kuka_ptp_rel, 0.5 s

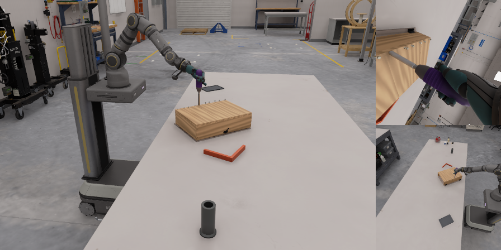R joints 3 29 -24 102 -23 -20 -45, 606 -252 219, 43 -79 -44, 87 50 -4, 0, tips 55 81 66, 17 28 72, 4 22 57. Torso joints 511. Base. Camera 784 -1667 607, -16 90 -40, 99 17 -1

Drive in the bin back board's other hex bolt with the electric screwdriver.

PTP_REL {A1 0.60, A2 -1.93, A3 0.72, A4 -0.07, A5 -1.66, A6 1.71, A7 0.72}
